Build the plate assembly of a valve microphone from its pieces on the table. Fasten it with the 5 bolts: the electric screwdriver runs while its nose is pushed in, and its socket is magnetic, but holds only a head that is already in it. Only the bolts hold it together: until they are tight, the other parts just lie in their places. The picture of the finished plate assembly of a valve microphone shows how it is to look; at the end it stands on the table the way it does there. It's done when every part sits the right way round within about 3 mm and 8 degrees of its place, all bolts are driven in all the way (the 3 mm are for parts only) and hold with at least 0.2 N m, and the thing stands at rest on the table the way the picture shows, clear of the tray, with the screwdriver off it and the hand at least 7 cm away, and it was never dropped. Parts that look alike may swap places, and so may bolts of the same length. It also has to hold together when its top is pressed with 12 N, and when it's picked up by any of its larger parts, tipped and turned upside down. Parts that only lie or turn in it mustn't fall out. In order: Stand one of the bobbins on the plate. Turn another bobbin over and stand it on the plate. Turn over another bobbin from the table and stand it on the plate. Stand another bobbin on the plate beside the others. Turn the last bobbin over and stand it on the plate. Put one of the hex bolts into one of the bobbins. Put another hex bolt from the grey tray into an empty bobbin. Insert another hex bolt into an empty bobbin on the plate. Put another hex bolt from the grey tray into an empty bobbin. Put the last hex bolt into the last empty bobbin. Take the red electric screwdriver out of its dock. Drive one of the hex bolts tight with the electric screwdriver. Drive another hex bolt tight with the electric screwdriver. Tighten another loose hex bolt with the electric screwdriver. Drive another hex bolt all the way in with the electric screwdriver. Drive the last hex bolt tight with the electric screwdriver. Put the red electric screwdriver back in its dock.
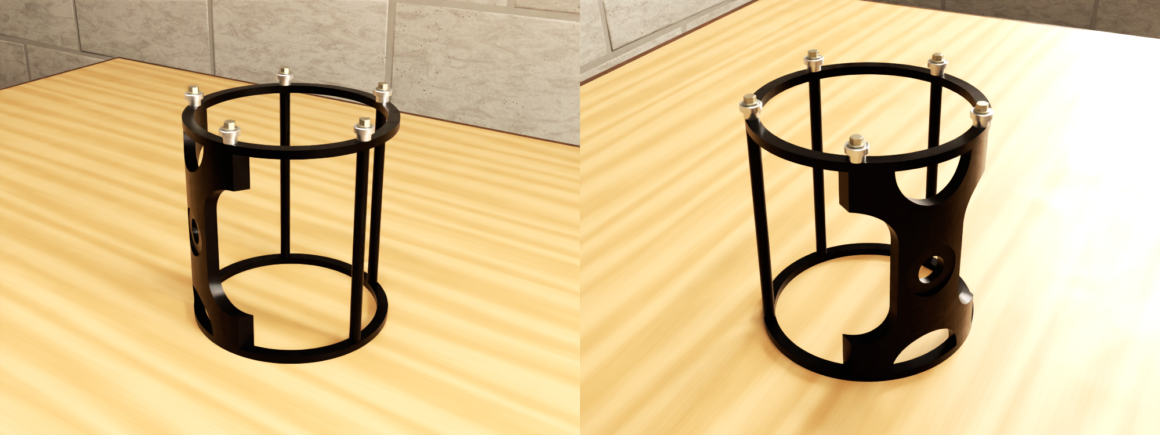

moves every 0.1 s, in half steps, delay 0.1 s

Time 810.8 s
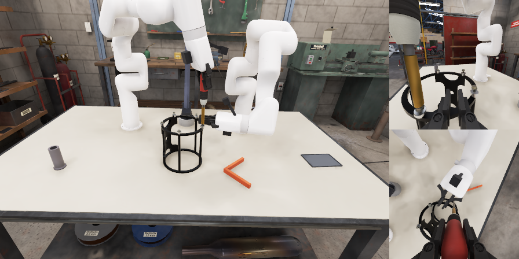C528 R512549428525596510539499408031e423504498 L511590440402500518518500598013e576505491

hold
hold
R496514498
hold
hold
hold
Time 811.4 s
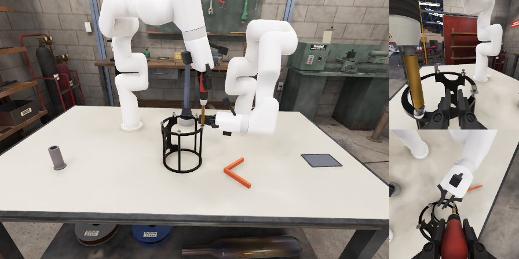C528 R512550428525596510539499408031e423504498 L511590440402500518518500598013e576505491

R494514498
hold
hold
hold
hold
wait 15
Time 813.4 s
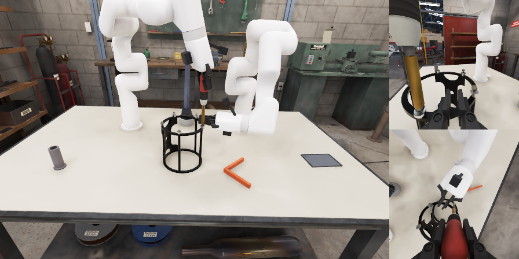C528 R512550428525596510539499408031e423504498 L511590440402500518518500598013e576505491

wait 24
R494510498
R494496498
R494480498
R496476498
R500472500
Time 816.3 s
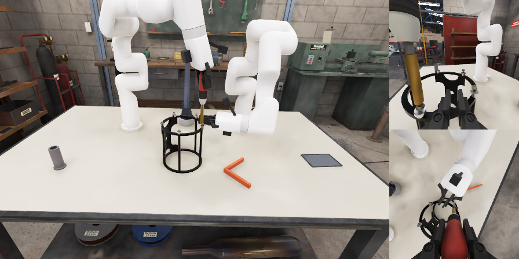C528 R511548427523597510539500408031e423505497 L511590440402500518518500598013e576505491

hold
hold
R500498500
hold
hold
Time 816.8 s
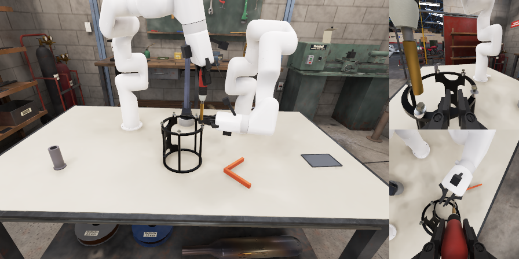C528 R511545428523597510539500408031e424505497 L511590440402500518518500598013e576505491

hold
hold
hold
hold
hold
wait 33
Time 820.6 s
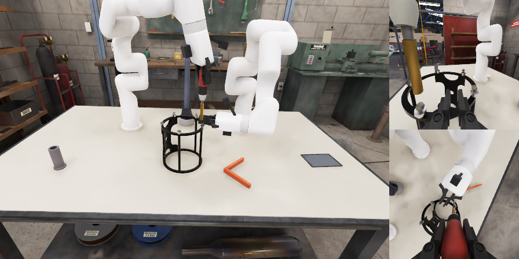C528 R511545428523597510539500408031e424505497 L511590440402500518518500598013e576505491

hold
hold
hold
hold
hold
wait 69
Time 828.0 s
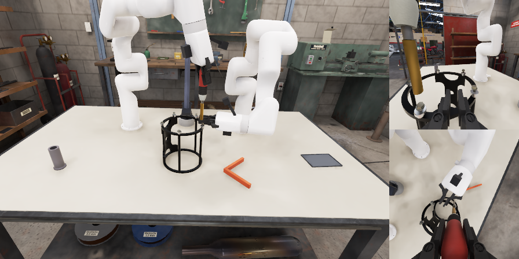C528 R511545428523597510539500408031e424505497 L511590440402500518518500598013e576505491

hold
hold
hold
hold
hold
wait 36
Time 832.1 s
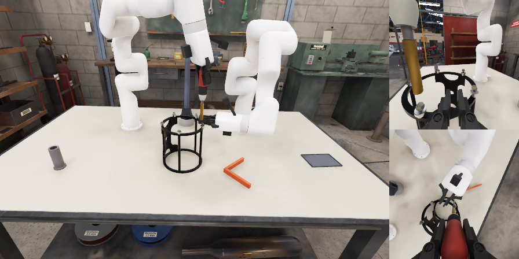C528 R511545428523597510539500408031e424505497 L511590440402500518518500598013e576505491

hold
hold
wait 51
R500494498
R502490498500502500500
R502490500
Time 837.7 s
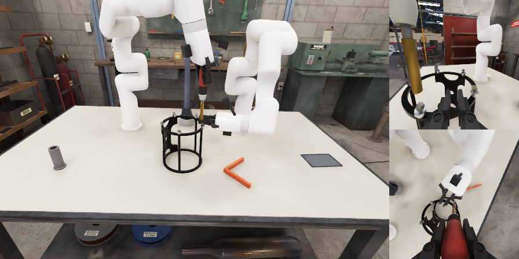C528 R511544427523597510539500408031e424505496 L511590440402500518518500598013e576505491

R500494500
hold
R500498500
hold
hold
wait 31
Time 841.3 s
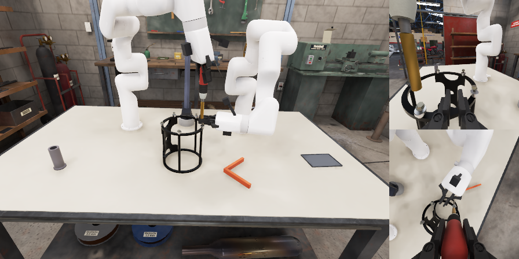C528 R511543427523597510538500407031e424505496 L511590440402500518518500598012e576505491

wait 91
R500500500
R502506502
R504510502
R506510502
R506508502
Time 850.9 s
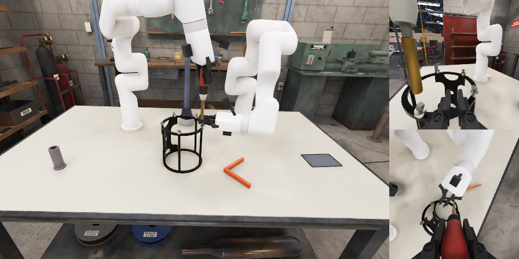C528 R512545428523597510538500407031e424505496 L511590440402500518518500598012e576505491

R506508504
R504506502
R502506502
R500506500
R498506500
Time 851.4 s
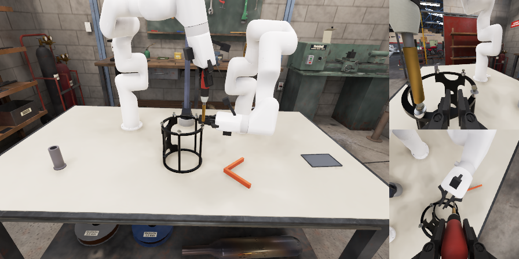C528 R513547428523597510538500408031e424505497 L511590440402500518518500598012e576505491

R498504498
R498504498
R500504500
R500504500
R500502500
